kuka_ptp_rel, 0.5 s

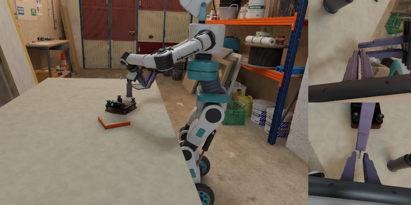R joints 60 26 -84 119 43 -61 -150, 392 84 101, 29 56 -77, 90 -44 2, 19. L joints 64 49 -75 93 -64 75 8, 404 112 117, -30 -62 -72, -33 -64 69, 7. Torso joints 356. Base. Camera 131 1553 491, 13 -94 -32, -99 -15 4

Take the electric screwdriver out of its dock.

R: PTP_REL {A1 3.01, A2 1.11, A3 2.20, A4 2.80, A5 4.94, A6 -4.17, A7 2.08}
R: GRIP(58.8)
L: PTP_REL {A1 1.66, A2 1.41, A3 0.23, A4 -0.15, A5 -0.22, A6 1.99, A7 1.19}
L: GRIP(0.0)
